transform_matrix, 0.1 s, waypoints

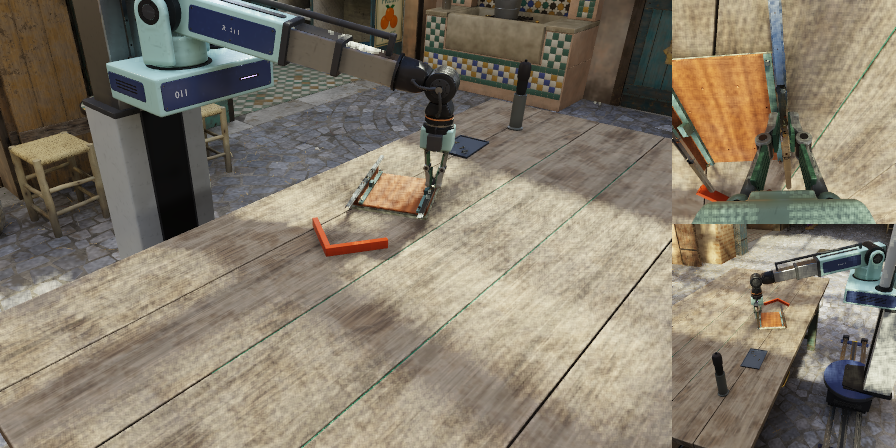R 646 274 51, 0 0 -100, 92 39 0, 11. Base. Camera 1292 -750 610, -60 63 -50, 73 68 0
matrix: -0.390 0.921 0.004 0.646 0.921 0.390 0.002 0.274 0.000 0.004 -1.000 0.051; gripper: 0.011
base: 0.000 0.000 0.000

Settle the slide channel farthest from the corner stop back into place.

matrix: -0.390 0.921 0.005 0.645 0.921 0.390 0.000 0.275 -0.002 0.005 -1.000 0.055; gripper: 0.010
